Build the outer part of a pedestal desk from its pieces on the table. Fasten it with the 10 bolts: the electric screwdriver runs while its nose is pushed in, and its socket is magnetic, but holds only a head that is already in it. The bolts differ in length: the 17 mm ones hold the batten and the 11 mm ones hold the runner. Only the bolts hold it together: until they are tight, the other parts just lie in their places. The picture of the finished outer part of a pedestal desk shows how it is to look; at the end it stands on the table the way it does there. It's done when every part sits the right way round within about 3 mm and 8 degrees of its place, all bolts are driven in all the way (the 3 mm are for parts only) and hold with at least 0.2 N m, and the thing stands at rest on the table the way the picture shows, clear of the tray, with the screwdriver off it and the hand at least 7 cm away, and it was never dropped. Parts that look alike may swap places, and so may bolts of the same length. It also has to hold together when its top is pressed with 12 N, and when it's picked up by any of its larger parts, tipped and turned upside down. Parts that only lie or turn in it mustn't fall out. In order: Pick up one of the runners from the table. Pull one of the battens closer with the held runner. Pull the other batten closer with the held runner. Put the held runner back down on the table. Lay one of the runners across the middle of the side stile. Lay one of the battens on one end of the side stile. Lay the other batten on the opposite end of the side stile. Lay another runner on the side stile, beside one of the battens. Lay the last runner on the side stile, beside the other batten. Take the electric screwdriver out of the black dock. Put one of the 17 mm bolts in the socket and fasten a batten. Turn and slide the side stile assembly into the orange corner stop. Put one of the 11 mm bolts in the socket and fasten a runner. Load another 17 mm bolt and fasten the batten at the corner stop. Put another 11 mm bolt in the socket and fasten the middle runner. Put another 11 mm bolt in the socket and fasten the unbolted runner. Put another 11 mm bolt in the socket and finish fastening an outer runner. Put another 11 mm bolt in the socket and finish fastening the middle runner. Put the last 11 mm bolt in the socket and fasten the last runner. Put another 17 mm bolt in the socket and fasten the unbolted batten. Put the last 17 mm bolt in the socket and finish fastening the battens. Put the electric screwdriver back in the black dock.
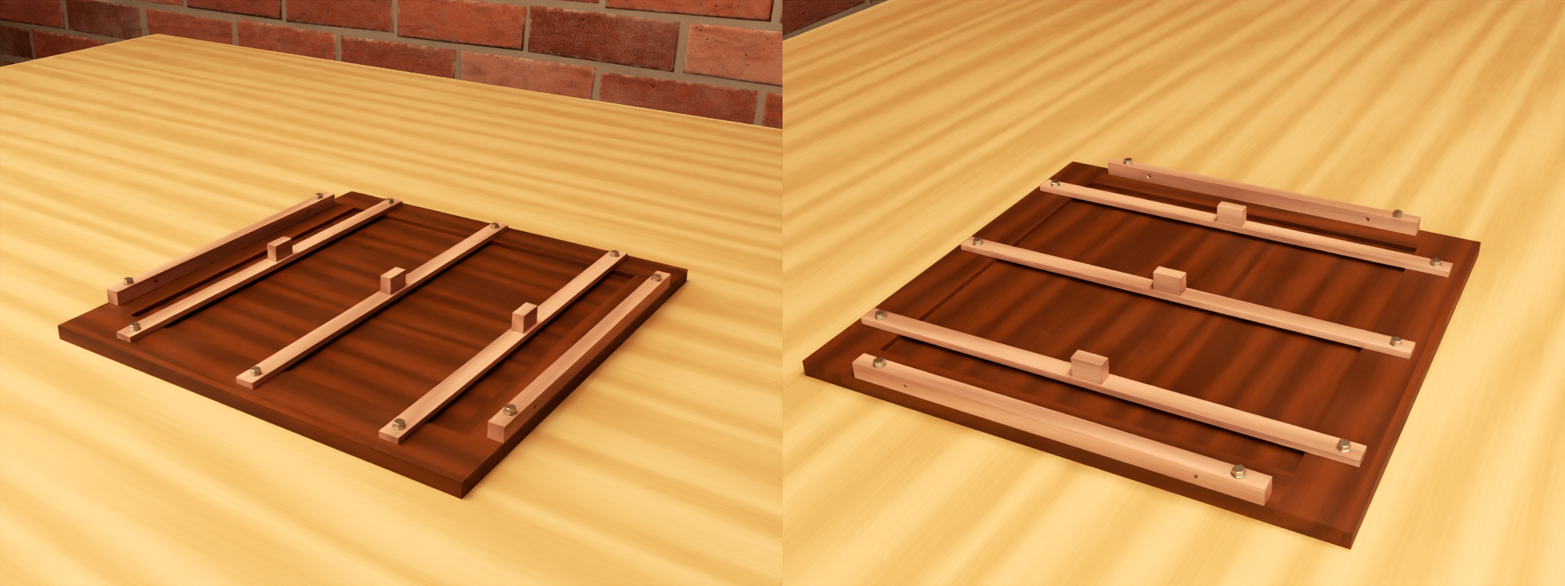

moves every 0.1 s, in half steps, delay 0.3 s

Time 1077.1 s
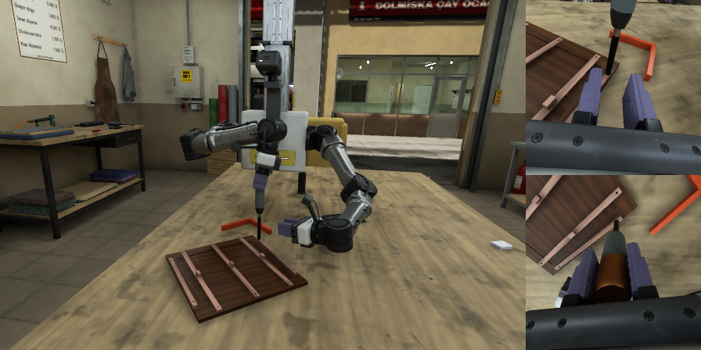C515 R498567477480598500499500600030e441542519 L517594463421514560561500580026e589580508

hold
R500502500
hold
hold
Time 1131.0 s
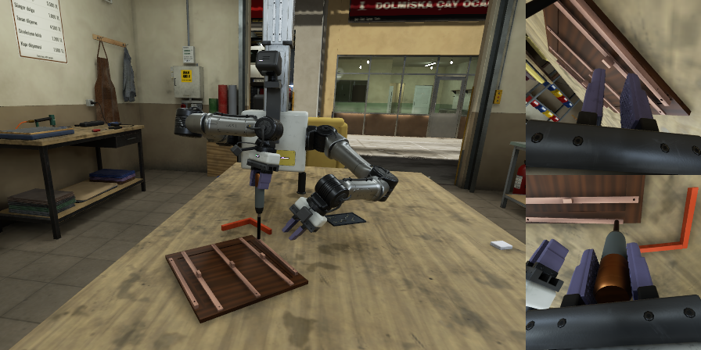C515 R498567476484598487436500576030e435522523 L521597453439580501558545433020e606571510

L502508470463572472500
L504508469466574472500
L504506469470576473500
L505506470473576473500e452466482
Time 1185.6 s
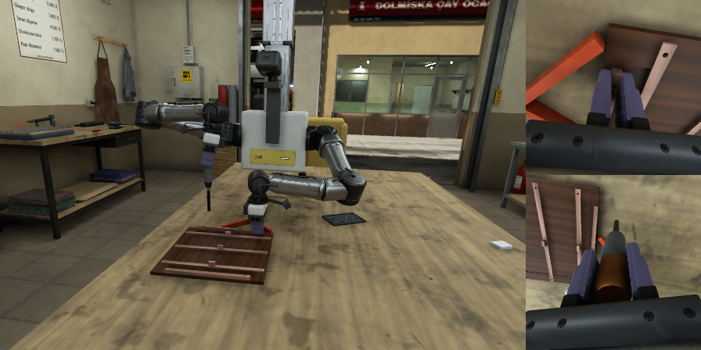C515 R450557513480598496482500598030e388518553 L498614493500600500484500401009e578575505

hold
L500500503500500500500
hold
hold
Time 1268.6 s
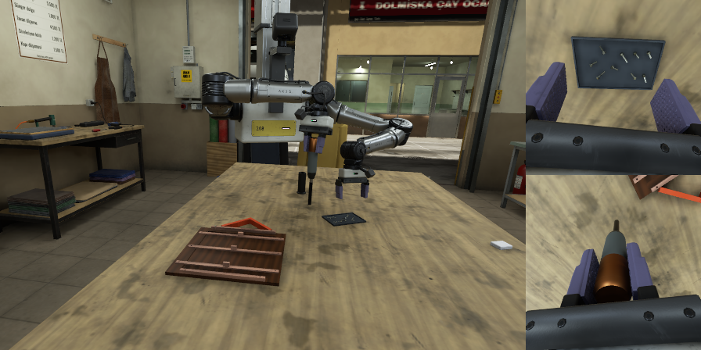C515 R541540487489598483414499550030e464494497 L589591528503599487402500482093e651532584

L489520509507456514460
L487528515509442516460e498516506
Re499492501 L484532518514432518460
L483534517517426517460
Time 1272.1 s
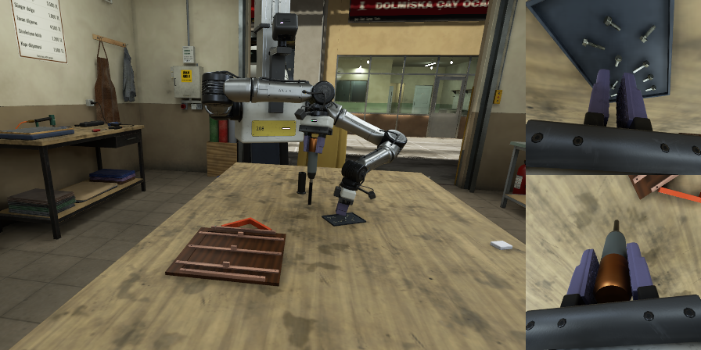C515 R541540487489598483414499550030e464494497 L581611535480598504481500402012e648546588

L499508499
L500506500
L500506500
L500508500
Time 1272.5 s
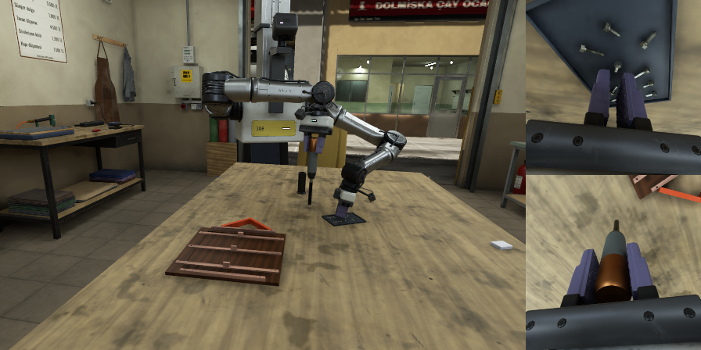C515 R541540487489598483414499550030e464494497 L581614535480598504481500402012e647547588

L500508500
L500506500
L500500500
hold
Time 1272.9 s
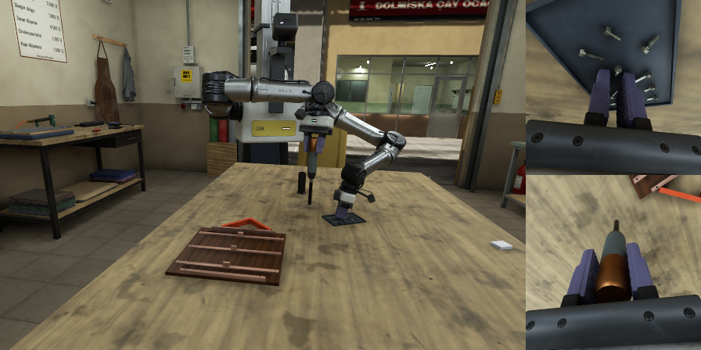C515 R541540487489598483414499550030e464494497 L581615535480598504481500402012e647548588

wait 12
L501500499
L501500499500500500488
hold
hold
hold
hold
hold
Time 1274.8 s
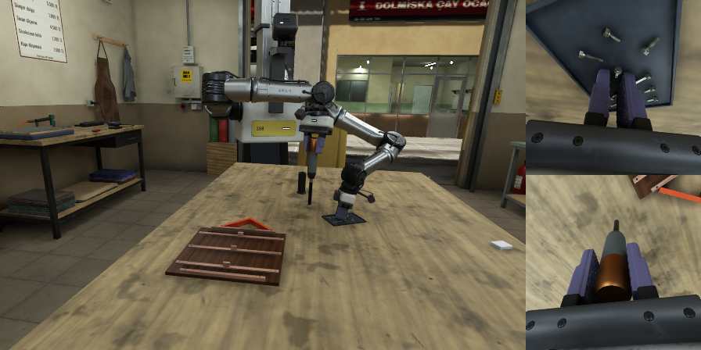C515 R541540487489598483414499550030e464494497 L581615535480598504481500402012e647548588

hold
hold
hold
hold
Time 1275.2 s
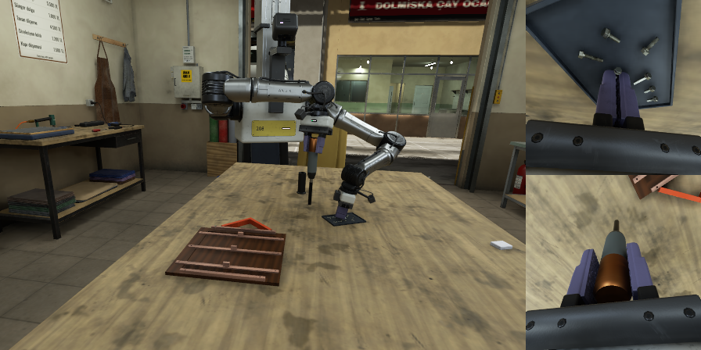C515 R541540487489598483414499550030e464494497 L581615535480598504481500402001e647548588

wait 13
R500500500 L501492499497500500500
R500504500 L498484493494504500500
R501510501 L494476479490508499500
R500514500 L486472461484514497500
R501518499 L478468440474522496500
R501518499 L468468424467528495500
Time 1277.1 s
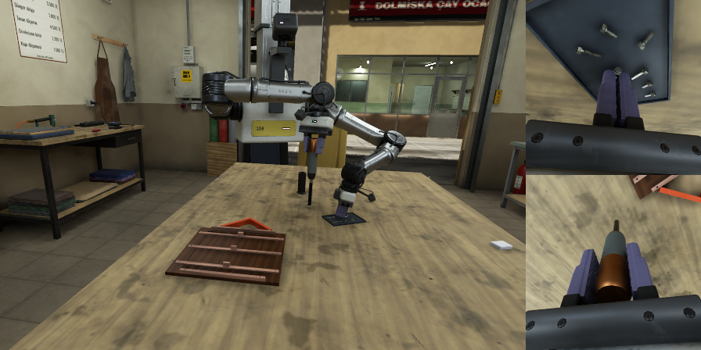C515 R541541487489598483414499550030e464494497 L581612533480598501478496402001e647547587

R503514500 L461476412463532491500
R500510500 L456482402458536487500
L453488402454538483500
L452488407449540479500
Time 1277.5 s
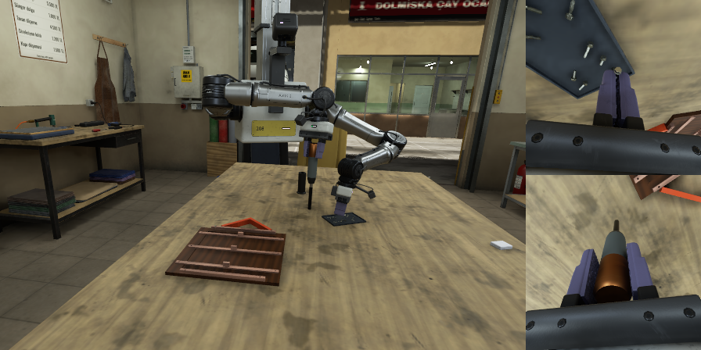C515 R541545487489598483414499550030e464496496 L575606519483597484460478411001e643547579

L448490417447540475500
L446488428449540471500
L447490439450538466500
L446492449450536463500
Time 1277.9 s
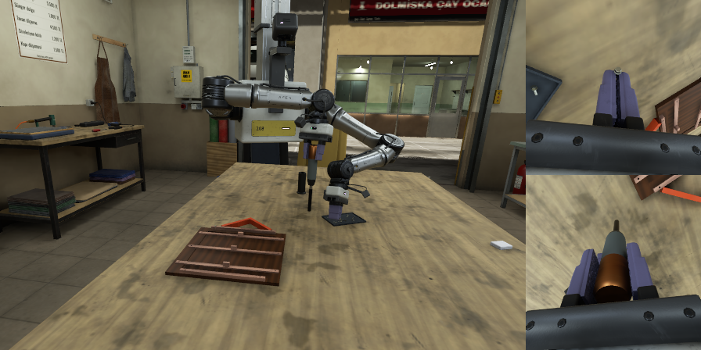C515 R541546487489598483414499550030e464497496 L565604500487589456434459437001e635549568

L447498464449534458500
L448500478452532455500
L451502492453528453500
L455502500458522454500
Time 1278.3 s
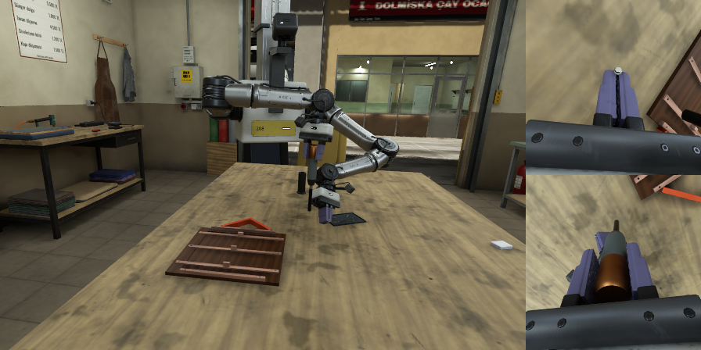C515 R541546487489598483414499550030e464497496 L554602489493571429411464472001e626553561

L462502507464516460500
L471498509471512469500
L482496505480508480500
L492496503489504488500e492498491
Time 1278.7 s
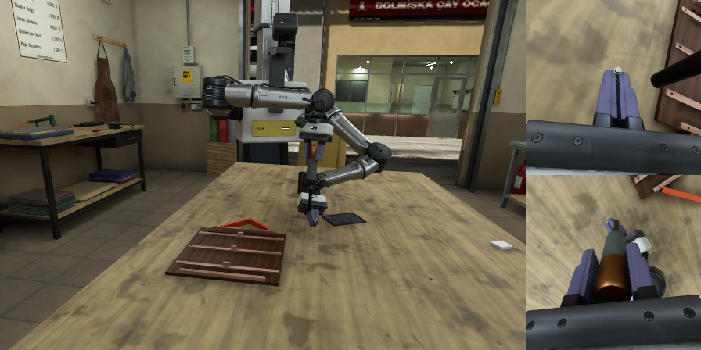C515 R541546487489598483414499550030e464497496 L544602488499548412401490495001e618558557

hold
hold
hold
hold
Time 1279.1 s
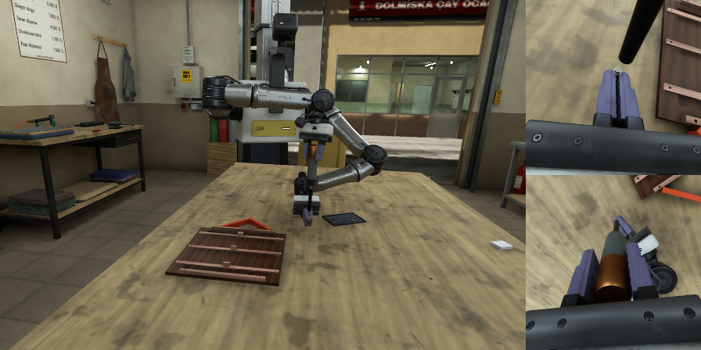C515 R541546487489598483414499550030e464497496 L542602489500539408400500500001e616559555

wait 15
R501504499
R501510496
R501516496
R500516497
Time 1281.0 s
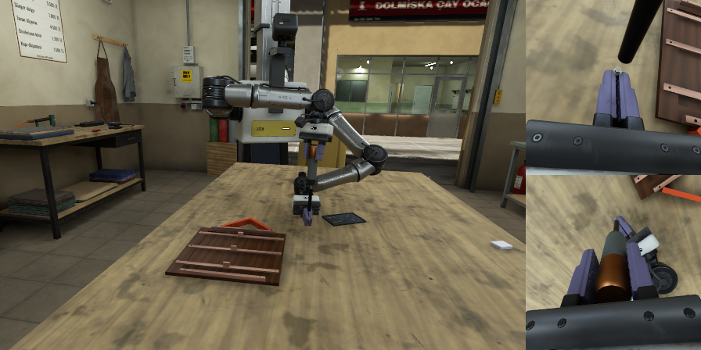C515 R541546487489598483414499550030e464497496 L542602489500539408400500500001e616559555

R500516497
R499512499 L500498500
R500508500
R500504500
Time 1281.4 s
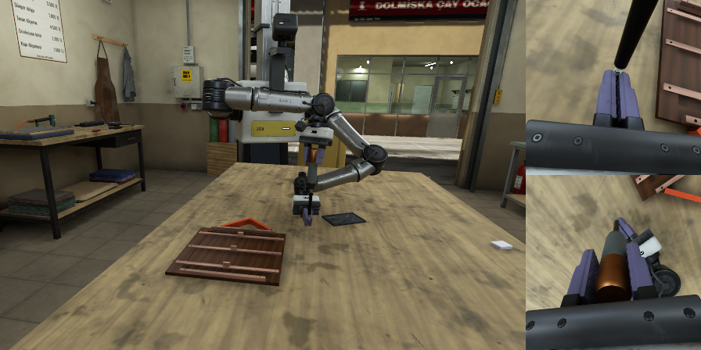C515 R541550486489598483414499550030e465499496 L542602489500539408400500499001e616559555

hold
R500502500
hold
hold
hold
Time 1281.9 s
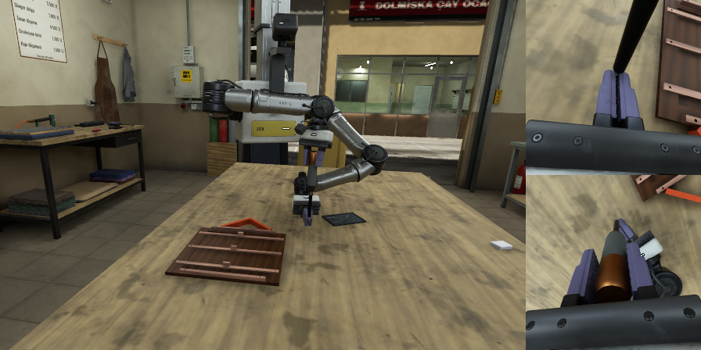C515 R541551486489598483414499550030e464500496 L542602489500539408400500499001e616559555

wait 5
R501500501
R502500504
hold
R501500501
R500498500501508499500
R499498501501522499500
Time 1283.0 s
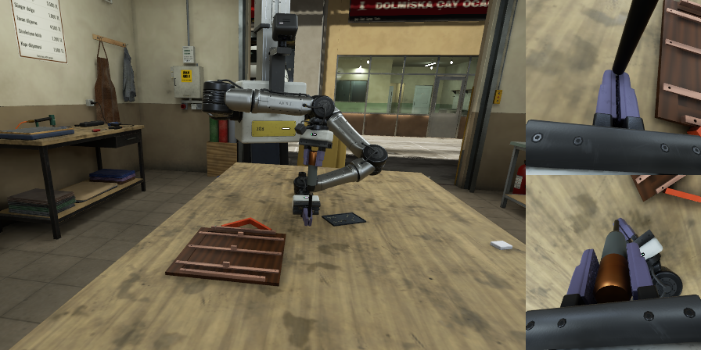C515 R541551487489598483414499550030e465500496 L542601489500539408400500499001e616559555

R497500500501534499500
R500500500500540500500
R501500499501540501500
R501498501500540500500
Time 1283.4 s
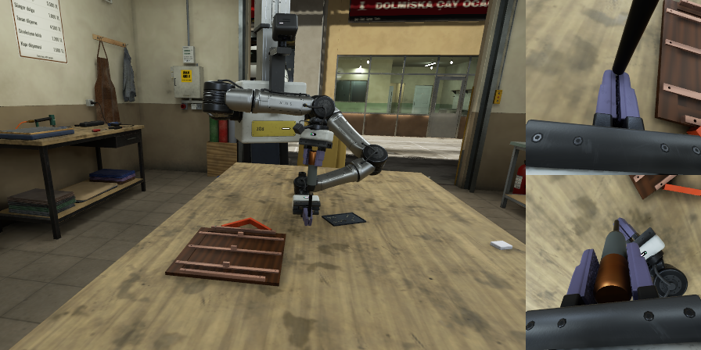C515 R541551487487598484421500562030e465500496 L542601489500539408400500499001e616559555

R499500501501540499500
R499500501501540499500
R499500501501540499500
R499498501500540500500
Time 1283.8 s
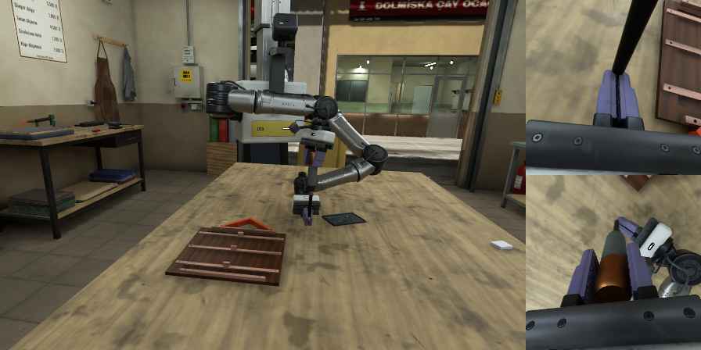C515 R541551487483598489442499582030e467501496 L542601489500539408400500499001e616559555

R501498501500540500500
R501500501500540500500
R501500501500540500500
R501500501500540497500
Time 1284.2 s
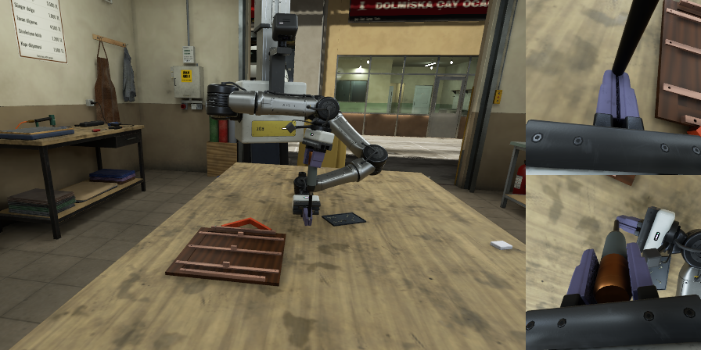C515 R540551487480598494468499595030e468502496 L542601489500539408400500500001e616559555

R500500500500540497500
R500500500499540499500
R500500500499528499500
R500500500499502499500
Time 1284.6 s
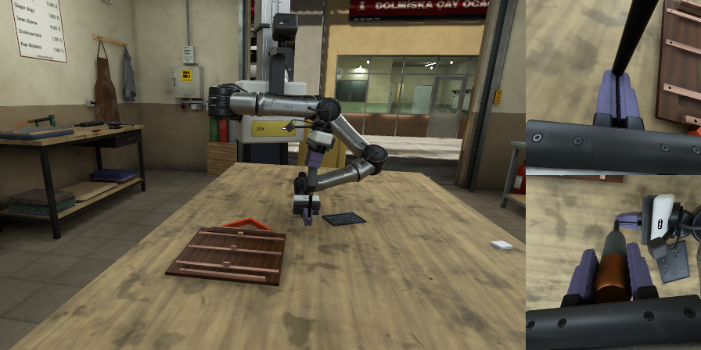C515 R540551488479598500496499600030e469503496 L542601489500539408400500499001e616559555

R501500499499488499500
R501500499500490500500
hold
hold
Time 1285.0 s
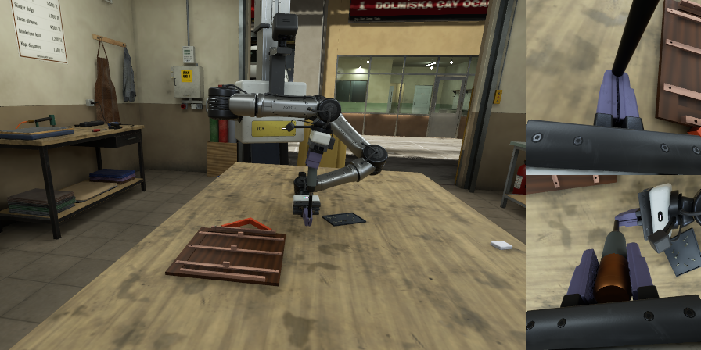C515 R540551488479598501504499600030e469504496 L542601489500539408400500499000e616559555

hold
hold
hold
hold
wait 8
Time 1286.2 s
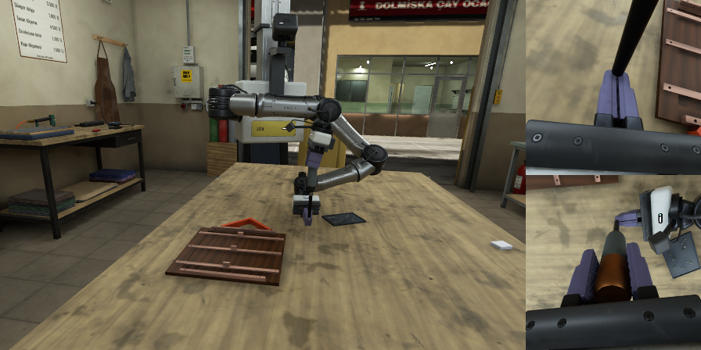C515 R540551488479598501503499600030e469504496 L542601489500539408400500499000e616559555

hold
hold
hold
hold
L499500499500500500514
L499500499500500500512
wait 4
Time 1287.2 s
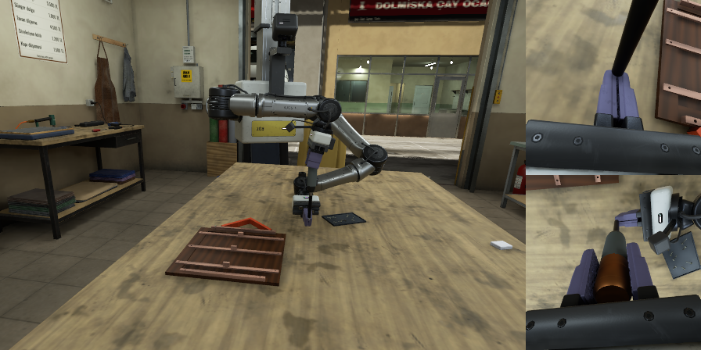C515 R541552488479598501503499600030e469504496 L542601489500539408400500499008e616559555

hold
hold
L501500501
L502502510
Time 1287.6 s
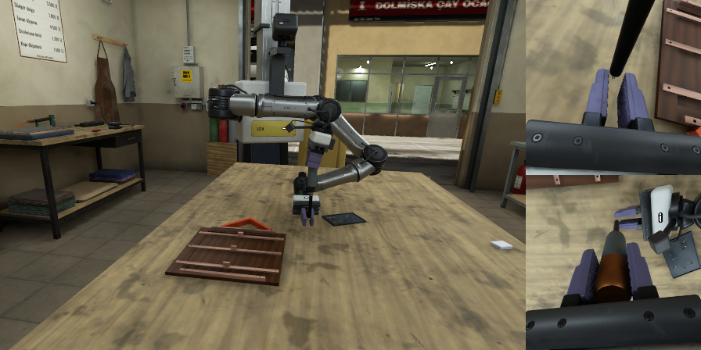C515 R541552488480598501503499600030e469504496 L542601489500539408400500500012e616559555

L503502518
R496496499
R490492496 L501498501500500503500
R478490489 L503496500503496508500
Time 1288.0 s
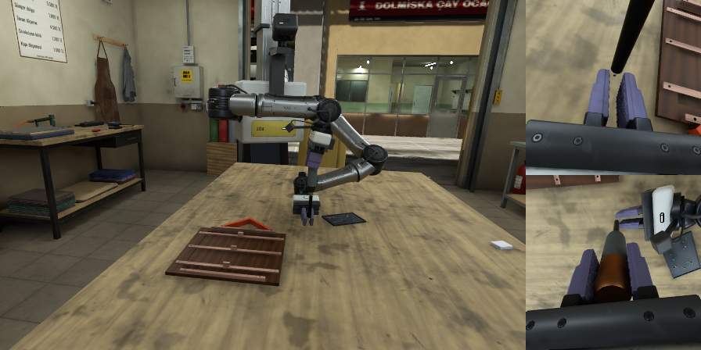C515 R541552488480598501503499600030e469504496 L542602491500539408400500500012e616559556

R463492481 L507494504505494515500
R444496472 L514490502510488525500
R429498466 L522484490514482536500
R414502458 L529476467519476548500
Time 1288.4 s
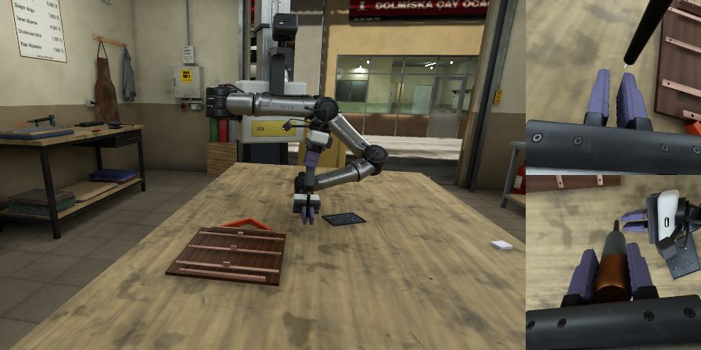C515 R536550486480598501502499600030e465503496 L543601492500541409400494497012e618560557

R406504452e414498501 L537474450522472557500
R402504451 L541472445524466561500
R402502451 L545476452527460564500
R402508454 L545482468527456564500
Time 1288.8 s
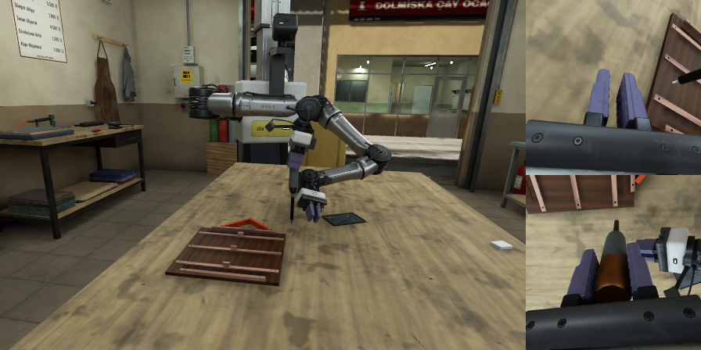C515 R519551478480598501503499600030e449504495 L548597486499552415409464479012e622558560

R405508456 L547484480528454562500
R405508456e429500517 L548492497528450559500
R407506455 L550496510529448558500
R408506453 L548502527530446553500
